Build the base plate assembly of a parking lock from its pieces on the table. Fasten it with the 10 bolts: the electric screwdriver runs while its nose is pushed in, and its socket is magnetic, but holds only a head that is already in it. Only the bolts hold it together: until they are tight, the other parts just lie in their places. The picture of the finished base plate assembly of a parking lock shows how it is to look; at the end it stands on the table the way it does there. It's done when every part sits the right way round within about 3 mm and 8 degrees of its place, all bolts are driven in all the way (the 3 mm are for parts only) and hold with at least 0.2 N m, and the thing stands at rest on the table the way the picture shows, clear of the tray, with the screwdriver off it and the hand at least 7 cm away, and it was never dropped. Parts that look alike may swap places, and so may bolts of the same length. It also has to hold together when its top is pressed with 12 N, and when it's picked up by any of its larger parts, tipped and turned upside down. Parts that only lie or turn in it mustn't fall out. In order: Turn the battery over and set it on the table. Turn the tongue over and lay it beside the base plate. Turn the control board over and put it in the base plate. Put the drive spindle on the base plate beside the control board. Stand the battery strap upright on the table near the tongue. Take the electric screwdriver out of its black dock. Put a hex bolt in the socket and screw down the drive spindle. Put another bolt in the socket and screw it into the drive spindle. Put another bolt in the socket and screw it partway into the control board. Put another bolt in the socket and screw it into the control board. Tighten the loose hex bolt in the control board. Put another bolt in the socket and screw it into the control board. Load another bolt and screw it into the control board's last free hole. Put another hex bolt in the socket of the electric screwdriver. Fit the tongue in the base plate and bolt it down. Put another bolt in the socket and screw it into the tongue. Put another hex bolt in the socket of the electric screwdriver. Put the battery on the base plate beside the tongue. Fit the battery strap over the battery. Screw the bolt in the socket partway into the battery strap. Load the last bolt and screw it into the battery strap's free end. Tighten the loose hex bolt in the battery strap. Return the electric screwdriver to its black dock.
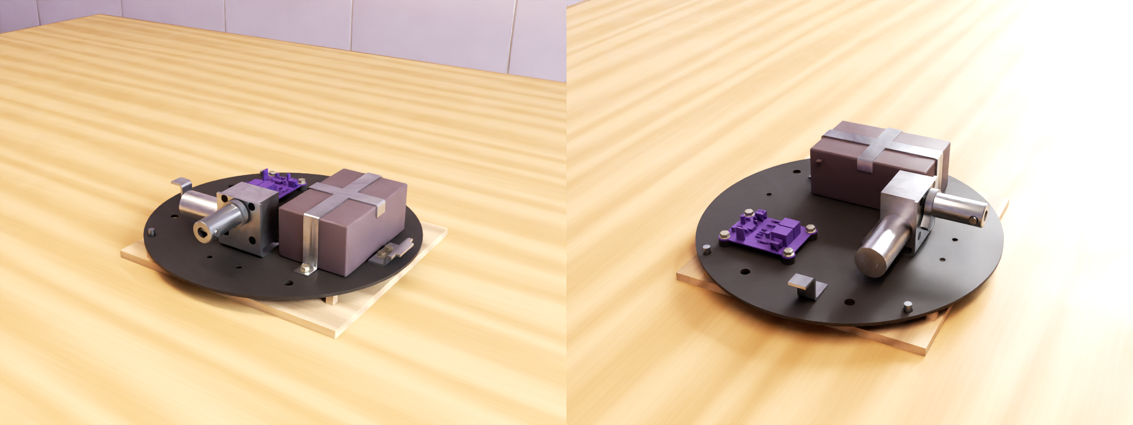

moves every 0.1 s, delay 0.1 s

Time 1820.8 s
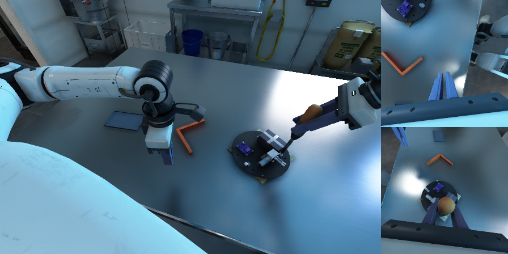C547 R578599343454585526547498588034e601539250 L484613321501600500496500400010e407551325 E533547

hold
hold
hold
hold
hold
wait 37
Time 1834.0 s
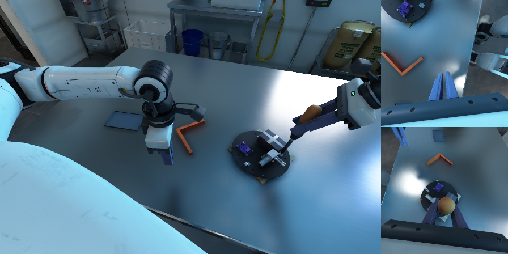C547 R578599343454585526547498588034e601539250 L484613321501600500496500400010e407551324 E533548

R502503499
R501504499
R500504499
R500503500
R500504500
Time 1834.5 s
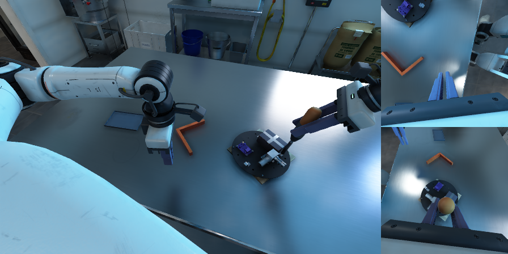C547 R578601342454585526547498588034e602540250 L484613321501600500496500400010e407551325 E533548

hold
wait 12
R500502500
R501500500
hold
hold
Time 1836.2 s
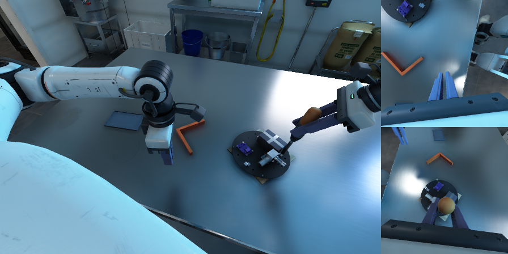C547 R578601342454585526547498589034e601540250 L484613321501600500496500400010e408551325 E533547

hold
hold
hold
hold
hold
hold
R500501500
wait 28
R500500500
hold
hold
hold
hold
hold
hold
hold
hold
hold
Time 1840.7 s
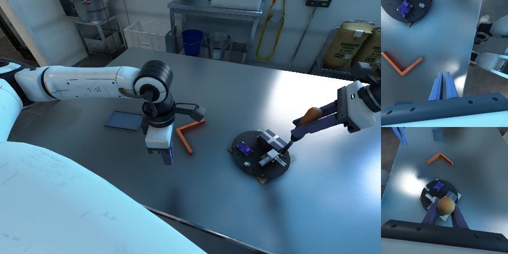C547 R579601342454585526547498588034e602540250 L484613321501600500496500400010e408551325 E533547

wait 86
R499499501
R499497501
hold
hold
hold
R500500500
